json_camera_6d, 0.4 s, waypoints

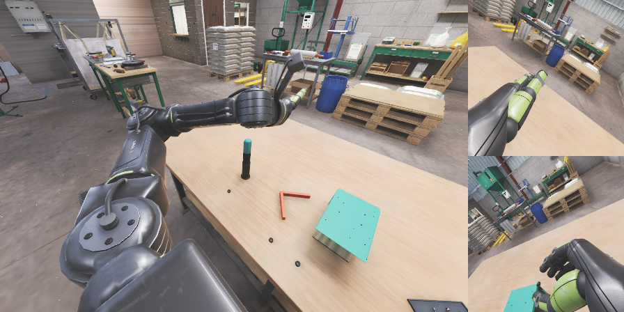R 529 186 298, -52 -23 82, 83 -35 43, 30, tips 15 25 124, 22 70 126, 4 70 125, -12 70 122, -27 71 109. L 217 -102 452, 89 34 31, 3 64 -77, 30, tips 57 -103 75, 27 -144 97, 4 -154 102, -17 -145 97, -40 -123 85. Base. Head 47 40. Camera 1377, 0 -77 -64
{"right": {"position": [0.529, 0.186, 0.298], "rotation": [-0.189, -0.906, -0.380, 0.832, -0.353, 0.428], "gripper": 0.030, "thumb": [0.015, 0.025, 0.124], "index": [0.022, 0.070, 0.126], "middle": [0.004, 0.070, 0.125], "ring": [-0.012, 0.070, 0.122], "little": [-0.027, 0.071, 0.109]}, "left": {"position": [0.217, -0.102, 0.452], "rotation": [0.456, -0.694, -0.557, 0.027, 0.636, -0.771], "gripper": 0.030, "thumb": [0.057, -0.103, 0.075], "index": [0.027, -0.144, 0.097], "middle": [0.004, -0.154, 0.102], "ring": [-0.017, -0.145, 0.097], "little": [-0.040, -0.123, 0.085]}, "base": [0.000, 0.000, 0.000], "head": [0.813, 0.694]}

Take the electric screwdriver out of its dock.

{"right": {"position": [0.530, 0.186, 0.298], "rotation": [-0.189, -0.905, -0.380, 0.832, -0.353, 0.427], "gripper": 0.030, "thumb": [0.015, 0.025, 0.124], "index": [0.021, 0.070, 0.126], "middle": [0.004, 0.070, 0.125], "ring": [-0.012, 0.070, 0.122], "little": [-0.027, 0.071, 0.109]}, "left": {"position": [0.201, -0.105, 0.454], "rotation": [0.432, -0.769, -0.471, 0.291, 0.614, -0.734], "gripper": 0.030, "thumb": [0.056, -0.103, 0.075], "index": [0.027, -0.144, 0.097], "middle": [0.004, -0.154, 0.102], "ring": [-0.017, -0.145, 0.097], "little": [-0.040, -0.123, 0.085]}, "base": [0.000, 0.000, 0.000], "head": [0.812, 0.694]}
